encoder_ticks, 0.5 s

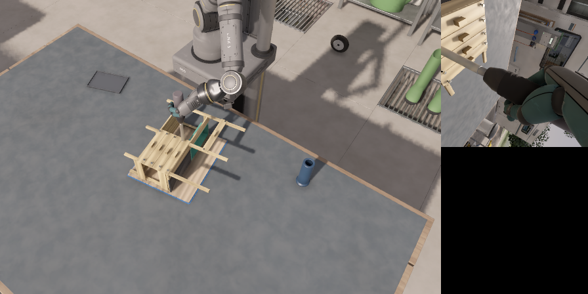R joints -61 24 -15 107 -59 74 55, 419 136 262, -5 -85 -52, 100 -2 -7, 0, tips 13 40 103, 17 46 103, 4 36 103. Torso joints 571. Base. Camera 972 724 1138, -48 -35 -81, -60 80 1
1359,2326,1878,3271,1374,2894,2677,0,13,40,103,17,46,103,4,36,103,571,0,0,2048

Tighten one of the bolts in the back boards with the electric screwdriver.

1360,2330,1878,3272,1374,2892,2677,0,15,54,96,16,35,97,4,35,103,571,0,0,2048
